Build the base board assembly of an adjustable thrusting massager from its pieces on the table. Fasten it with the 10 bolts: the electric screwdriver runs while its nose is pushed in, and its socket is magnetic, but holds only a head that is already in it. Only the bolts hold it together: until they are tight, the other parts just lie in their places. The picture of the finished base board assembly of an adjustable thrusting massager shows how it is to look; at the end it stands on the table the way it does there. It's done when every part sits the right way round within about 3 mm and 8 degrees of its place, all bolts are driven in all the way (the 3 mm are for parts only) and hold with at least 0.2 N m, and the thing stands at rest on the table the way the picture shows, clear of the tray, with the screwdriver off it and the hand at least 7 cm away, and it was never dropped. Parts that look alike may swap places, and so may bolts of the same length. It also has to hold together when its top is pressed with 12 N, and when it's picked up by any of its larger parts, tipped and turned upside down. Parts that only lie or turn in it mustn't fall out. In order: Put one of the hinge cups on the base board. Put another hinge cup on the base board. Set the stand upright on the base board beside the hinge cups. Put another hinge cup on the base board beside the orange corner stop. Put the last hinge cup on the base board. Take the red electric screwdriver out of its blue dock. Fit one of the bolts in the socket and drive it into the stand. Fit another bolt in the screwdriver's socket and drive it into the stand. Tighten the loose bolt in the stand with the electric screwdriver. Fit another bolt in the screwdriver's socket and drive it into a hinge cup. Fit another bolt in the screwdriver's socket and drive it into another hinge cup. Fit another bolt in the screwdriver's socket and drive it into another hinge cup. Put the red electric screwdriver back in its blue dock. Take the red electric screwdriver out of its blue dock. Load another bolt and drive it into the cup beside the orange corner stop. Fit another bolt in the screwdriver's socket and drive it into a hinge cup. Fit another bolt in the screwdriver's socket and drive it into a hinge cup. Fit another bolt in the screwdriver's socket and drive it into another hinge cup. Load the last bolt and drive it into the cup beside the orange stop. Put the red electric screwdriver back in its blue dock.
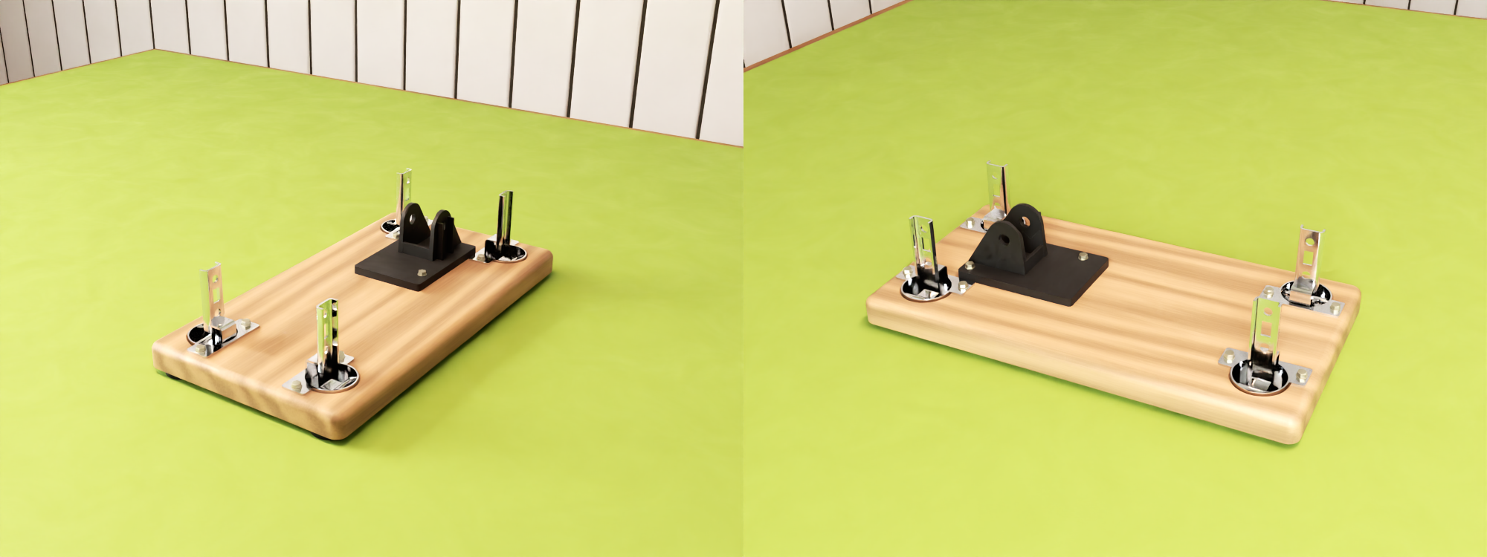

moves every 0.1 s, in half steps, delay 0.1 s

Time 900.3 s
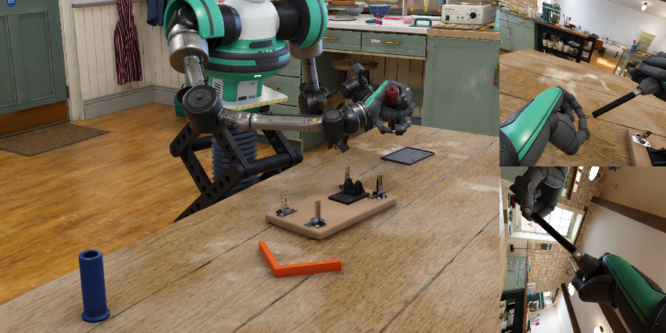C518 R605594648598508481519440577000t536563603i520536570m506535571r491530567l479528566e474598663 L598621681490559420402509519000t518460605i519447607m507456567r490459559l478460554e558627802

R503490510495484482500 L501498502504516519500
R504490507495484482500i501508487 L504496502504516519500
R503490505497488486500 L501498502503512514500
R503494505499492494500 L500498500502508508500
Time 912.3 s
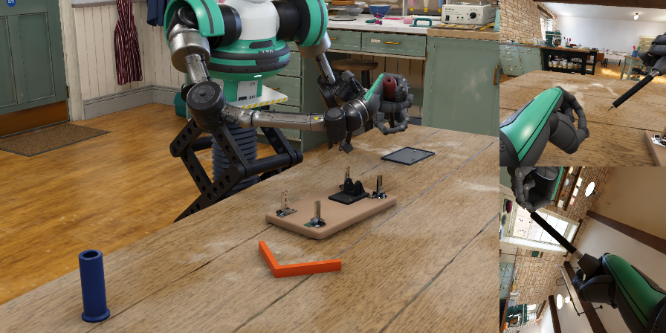C518 R602587644599497486511447584000t535563603i520536570m505535570r491530567l479529565e477596661 L601622685507567426407530519000t517458606i519449607m506457567r490459560l479459554e575620808

R470492496483526519500 L516500521531522489500t504480485m500500497r500499498l500500498
R471494498483526519500 L516500521531522489500i504518486m500499498r500499498l500499498e561456511
R471492498480526518500 L514498520530520492500t503481486i504517487
R470492496480526518500 L513498518530520492500m500499499r500499499
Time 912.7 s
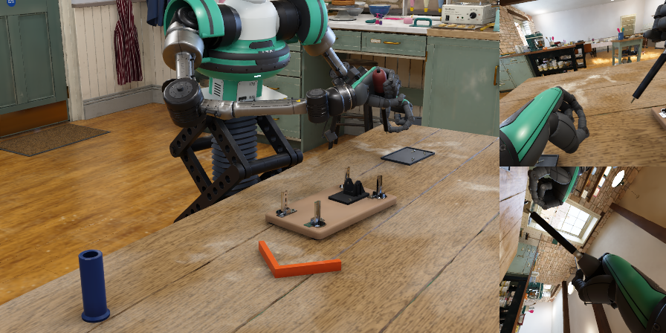C518 R596586643594507467533461586000t535563603i520536570m506535570r491530567l479529565e463593657 L604623690503582443413530540000t517457606i519449608m506456564r490459557l478459552e587612811

R472490495483526519500 L512498516532520491500
R474492494483526519500 L514498517532522491500
R475494496483526519500i500508486r499510483 L515498519530522492500
R475494496483526519500 L515500519529522490500
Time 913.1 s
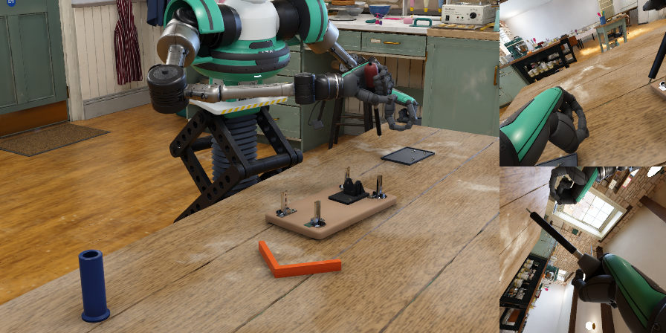C518 R590585641584512448554479582000t535563603i520536570m505535570r491530567l479529565e454583653 L607623695501593463423524559000t517457606i519449608m506455563r490458556l478458551e597604811

R474494494483526519500 L515500519529522490500
R473496492483526519500 L515500522528524493500t503482487
R473498492483526519500i501508486 L515500522527526494500m500500501
R474498494483526519500 L515502522527526494500
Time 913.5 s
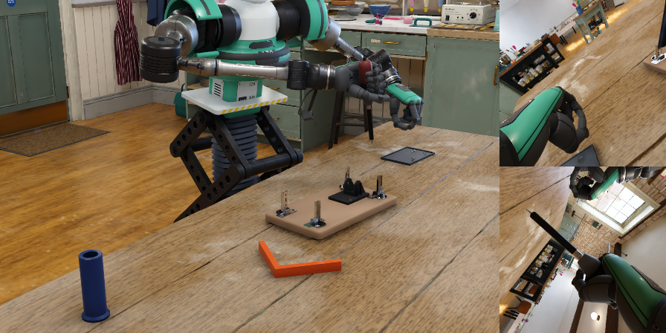C518 R584585639571514431570497571000t535563603i519536570m505535570r491530567l479529565e450564648 L610624700502598483435515575000t517457607i519449608m506455563r490458556l478458551e603597810

R475498493483526519500 L516502521526528497500
R475504493483526519500 L515502522526528497500
R476518495485524518500 L516502523524530498500
R481530499487520514500 L516502523522530499500
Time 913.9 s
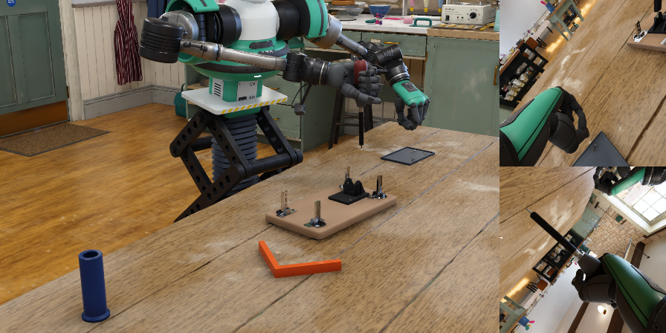C518 R578585636555512417581515556000t535563603i519536570m505535570r491530567l479529565e451553647 L613625705504600501452500588000t517457607i519449608m506455564r490458556l478458551e606592810

R490540499492514509500 L517502522522530499500
R497546499i502507486 L516502523521530500500
R500546500501502502500 L516502523521532500500
R500544500 L517504525521532500500i504516488
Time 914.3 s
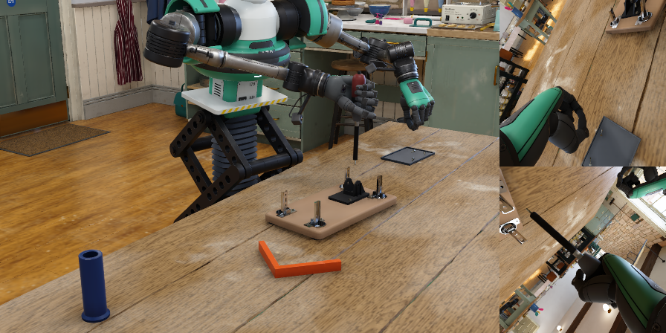C518 R575594636547510413585522548000t535563603i520536570m505535570r491530567l479529565e455555647 L617625710506598516473486595000t517457607i519449608m506455564r490458556l478458551e609588810

R500540500 L518504527519532501500t502488491i502511492m500500502r500501502l501501502
R501536502 L518502527517534502500t501497497i501503498m500500504r500501504l500501503
R499530503 L519502529515534503500t500506500i499494500m500501509r500501508l500501504
R498524501 L517504530513534502500t500503500i499496500m500501508l500501503
